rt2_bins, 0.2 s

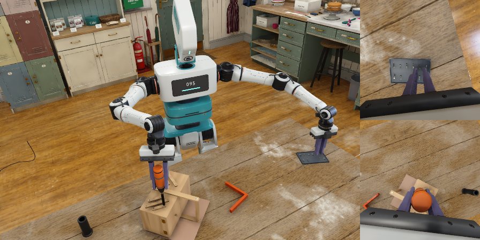R 657 -282 1039, 25 -8 -97, -31 -95 0, 37. L 453 635 791, 1 0 -100, 5 100 0, 17. Base. Camera 1455 -338 1854, -82 16 -55, 25 97 -8

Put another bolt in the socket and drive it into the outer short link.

0 128 128 128 128 128 128 254 128 128 128 128 128 128 221 128 128 128
